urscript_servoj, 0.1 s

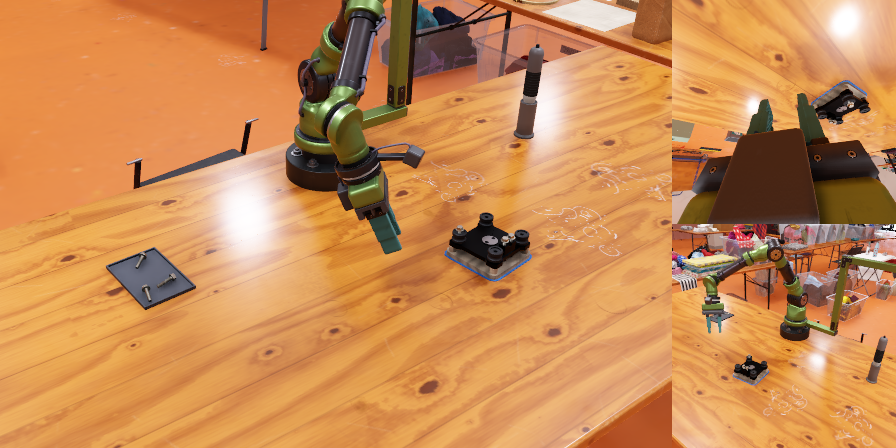R joints 4 31 -38 99 26 76 45, 417 -168 125, 25 30 -92, -78 62 -1, 35. Camera 1199 -852 815, -68 50 -54, 59 81 1
servoj([0.0722, 0.5427, -0.6579, 1.7275, 0.4537, 1.3233, 0.7807])
rq_move(161)

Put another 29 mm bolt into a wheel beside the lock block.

servoj([0.1591, 0.5321, -0.6801, 1.7729, 0.5367, 1.3094, 0.7646])
rq_move(178)
